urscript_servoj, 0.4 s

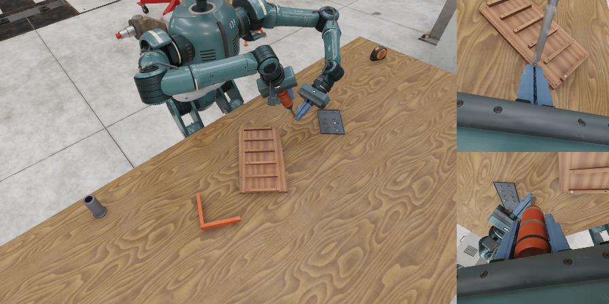R joints 110 27 -97 98 -62 64 -77, 439 21 252, 0 47 -88, -57 -72 -39, 36. L joints 75 58 -90 105 -51 46 -67, 439 106 113, 0 -81 -58, -100 0 0, 2. Torso joints 319. Base. Camera 920 -545 851, -54 36 -76, 62 78 -7
servoj([1.9198, 0.4750, -1.6875, 1.7141, -1.0761, 1.1146, -1.3498]) # right
rq_move(170) # right
servoj([1.3167, 1.0092, -1.5674, 1.8292, -0.8984, 0.8045, -1.1626]) # left
rq_move(251) # left
set_torso([0.319])
set_base([0.000, 0.000, 0.0000])

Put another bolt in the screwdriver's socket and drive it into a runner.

servoj([1.9207, 0.4767, -1.6860, 1.7149, -1.0747, 1.1147, -1.3502]) # right
rq_move(255) # right
servoj([1.3318, 1.0059, -1.5630, 1.8364, -0.9015, 0.8089, -1.1398]) # left
rq_move(255) # left
